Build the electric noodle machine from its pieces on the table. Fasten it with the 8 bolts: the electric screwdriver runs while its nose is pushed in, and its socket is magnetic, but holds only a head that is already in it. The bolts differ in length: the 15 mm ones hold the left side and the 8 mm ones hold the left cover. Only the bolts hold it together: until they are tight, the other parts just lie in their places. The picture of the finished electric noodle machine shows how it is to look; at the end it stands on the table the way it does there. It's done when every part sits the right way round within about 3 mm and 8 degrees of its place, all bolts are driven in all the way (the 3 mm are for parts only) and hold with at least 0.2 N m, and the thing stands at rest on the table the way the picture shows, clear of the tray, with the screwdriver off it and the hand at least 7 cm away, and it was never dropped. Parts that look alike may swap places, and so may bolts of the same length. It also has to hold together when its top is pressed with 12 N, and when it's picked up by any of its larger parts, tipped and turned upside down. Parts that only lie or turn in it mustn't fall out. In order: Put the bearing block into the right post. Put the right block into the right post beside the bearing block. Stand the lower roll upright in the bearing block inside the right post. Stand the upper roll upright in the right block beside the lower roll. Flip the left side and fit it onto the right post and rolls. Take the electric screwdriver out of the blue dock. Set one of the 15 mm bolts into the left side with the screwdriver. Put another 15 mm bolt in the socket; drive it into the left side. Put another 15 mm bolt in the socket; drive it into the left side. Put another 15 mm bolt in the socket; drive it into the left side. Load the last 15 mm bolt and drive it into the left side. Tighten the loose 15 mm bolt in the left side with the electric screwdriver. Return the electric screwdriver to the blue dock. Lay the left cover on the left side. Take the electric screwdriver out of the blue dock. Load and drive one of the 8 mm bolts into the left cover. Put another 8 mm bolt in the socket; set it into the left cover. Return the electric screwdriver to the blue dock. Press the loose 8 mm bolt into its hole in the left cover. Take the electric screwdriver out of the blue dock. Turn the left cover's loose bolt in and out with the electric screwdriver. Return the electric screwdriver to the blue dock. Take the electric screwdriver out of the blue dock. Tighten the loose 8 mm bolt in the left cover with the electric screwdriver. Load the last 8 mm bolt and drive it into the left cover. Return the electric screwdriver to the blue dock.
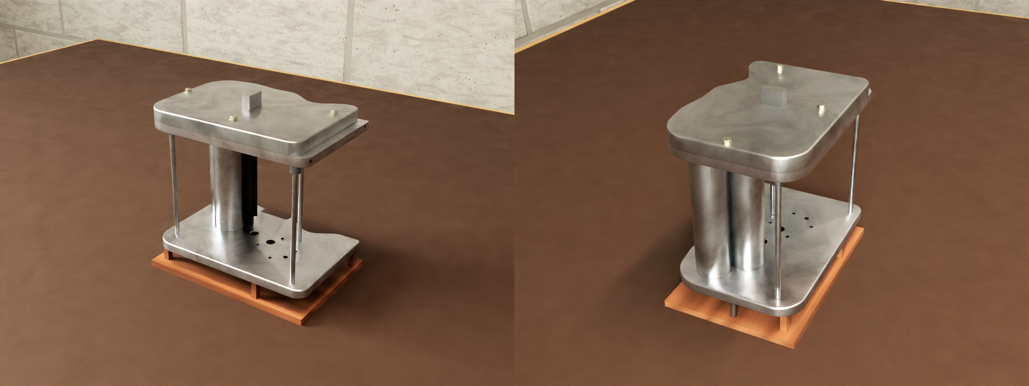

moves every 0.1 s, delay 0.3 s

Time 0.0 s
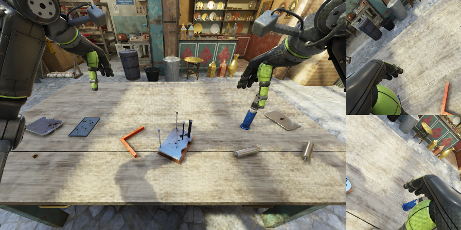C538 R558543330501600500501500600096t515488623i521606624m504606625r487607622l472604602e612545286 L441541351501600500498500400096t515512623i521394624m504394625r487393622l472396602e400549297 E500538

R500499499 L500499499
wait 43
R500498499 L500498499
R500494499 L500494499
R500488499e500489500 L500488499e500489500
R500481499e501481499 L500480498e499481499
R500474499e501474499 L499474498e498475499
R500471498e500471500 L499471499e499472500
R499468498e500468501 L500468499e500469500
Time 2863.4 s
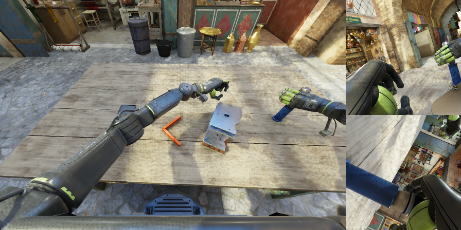C550 R650609369524534591403504524053t515512625i521580625m504580625r488580622l472582609e622579259 L564604371575566504444566451007t518469606i518437608m506457574r491460566l479461560e460585306 E500550

Rt500504500i500495500m500495500r500495500l500495500
Rt500504500i500496500m500495500r500495500l500495500
Rt500505500i500496500m500495500r500495500l500495500
Rt500505500i500496500m500495500r500495500l500495500
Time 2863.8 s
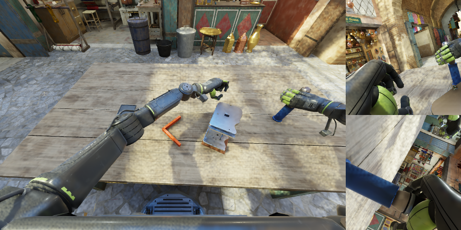C550 R650609369524534591403504524043t515516625i521574625m504575625r488575622l472576609e622579259 L564604371575566504444566451007t518469606i518437608m506457574r491460566l479461560e460585306 E500550

Rt500505500i500496500m500495500r500495500l500495500
Rt500505500i500496500m500495500r500495500l500495500
Rt500505500i500496500m500495500r500495500l500495500
Rt500506500i500496500m500495500r500495500l500495500
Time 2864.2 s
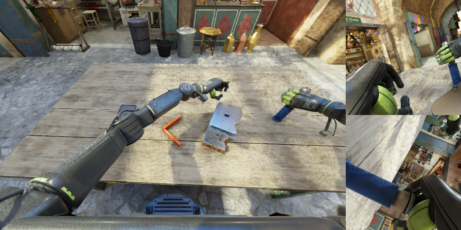C550 R650609369524534591403504524031t515522625i521569625m504568625r488568622l472569609e622579259 L564604371575566504444566451007t518469606i518437608m506457574r491460566l479461560e460585306 E500550

Rt499506500i500496500m500495500r500495500l500495500
Rt499506500i500496500m500495500r500495500l501495500
Rt500506500i500495500m500495500r500495500l501495500
Rt500506500i500495500m500495500r500495500l500495500
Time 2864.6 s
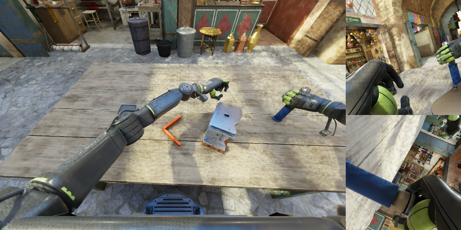C550 R650609369524534591403504524020t516528625i521564625m504562625r488562622l472563609e622579259 L564604371575566504444566451007t518469606i518437608m506457574r491460566l479461560e460585306 E500550

Rt500501500i500495500m500495500r500495500l500495500
Ri500495500m500495500r500495500l500498500
Ri500495500m500495500r500496500l500501500
Ri500495500r500497500
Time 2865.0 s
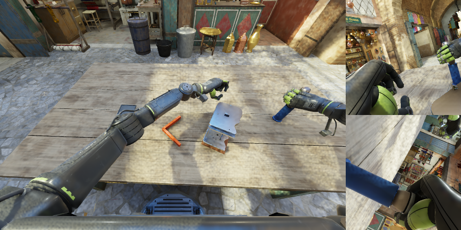C550 R650609369524534591403504524009t515533625i521559625m504556625r488556622l472557609e622579259 L564604371575566504444566451007t518469606i518437608m506457574r491460566l479461560e460585306 E500550

Rt501507498i500498499m500499499r500496500l500499500
Rt502521493i500492496m500497497l501499500
Rt504532486i499487493m500494496l501498499
Rt504532484i499486493m501493496l501498499
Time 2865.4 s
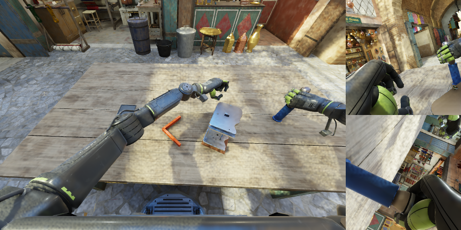C550 R650609369524534591403504524005t515532625i521553626m504551625r488551622l472557609e622579259 L564604371575566504444566451007t518469606i518437608m506457574r491460566l479461560e460585306 E500550

Rt504528486
Rt505526487
Ri500486493
Rt505527487r500499500
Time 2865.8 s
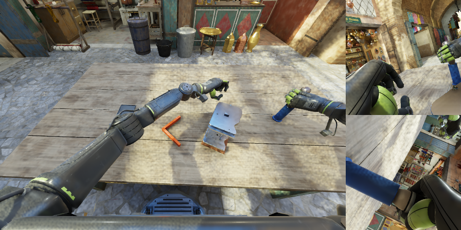C550 R652608371523534591403504523000t515542622i520550623m505547623r488549622l473555609e624578261 L565602372575566505444566450007t518469606i518437608m506457574r491460566l479461560e461584306 E500550

Rl499500500
hold
Rl500499500
R495497498l502499500
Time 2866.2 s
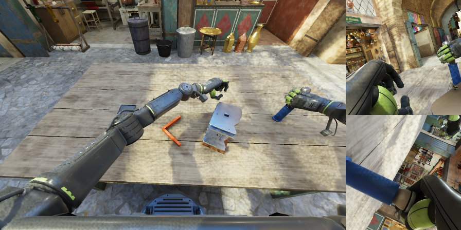C551 R652608366523534591403504523000t516542622i523549623m505547623r488548622l472555609e624578256 L565602368575566505444566450007t518469606i518437608m506457574r491460566l479461560e461584301 E500550

R495495499
R496492499
R496487498m499495498
R496481498i496486493
R498477498m500495498
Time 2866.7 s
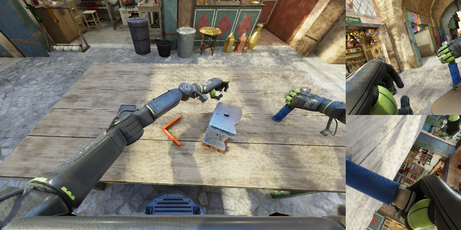C551 R651608366523534591403505523000t516542622i523549623m505547623r488548622l473555609e624578256 L565603368575566505444566450007t518469606i518437608m506457574r491460566l479461560e461584301 E500550

R500473498i496484492r500499500
R500469497i496483492
R500466497
R500462497i497482491m500496498
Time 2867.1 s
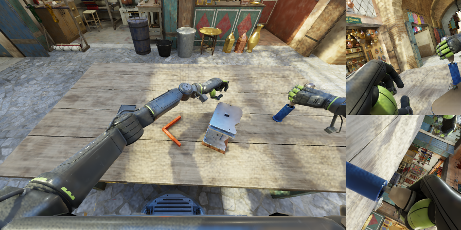C550 R650602369524534591403504524000t516544622i523550624m504545622r488548622l473555609e623577257 L564604371575566504444566451007t518469606i518437608m506457574r491460566l479461560e459585306 E500550

R499462498i498481490
R499462499
R498465499
R497468499
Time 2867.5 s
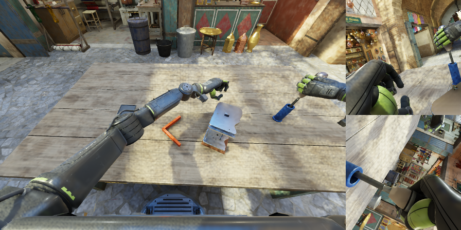C550 R652587371523534591403504523000t516544622i522551624m504545622r488547622l473555609e628571258 L565602372575566505444566450007t518469606i518437608m506457574r491460566l479461560e461584306 E500550

R497475500
R497482500t505525488
R498489499
hold
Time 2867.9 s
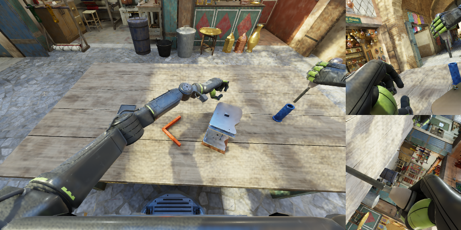C550 R650575369524534591403504524000t515544622i520551624m504545622r488547622l473555609e626567257 L564604371575566504444566451007t518469606i518437608m506457574r491460566l479461560e459585306 E500550

hold
hold
hold
hold
hold
